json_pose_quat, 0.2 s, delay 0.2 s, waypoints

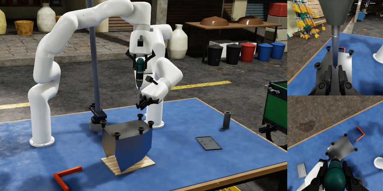R 391 61 476, 35 -17 -92, -46 -89 -1, 34. L 382 86 281, 33 -86 -38, -93 -36 0, 16. Camera 1766 -600 882, -84 42 -34, 43 90 5
{"right": {"position": [0.391, 0.061, 0.476], "rotation": [0.042, 0.952, -0.234, 0.192], "gripper": 0.034}, "left": {"position": [0.382, 0.086, 0.281], "rotation": [0.315, 0.686, -0.471, 0.457], "gripper": 0.016}}

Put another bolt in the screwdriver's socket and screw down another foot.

{"right": {"position": [0.397, 0.053, 0.483], "rotation": [0.039, 0.953, -0.229, 0.192], "gripper": 0.000}, "left": {"position": [0.376, 0.104, 0.286], "rotation": [0.318, 0.684, -0.472, 0.457]}}
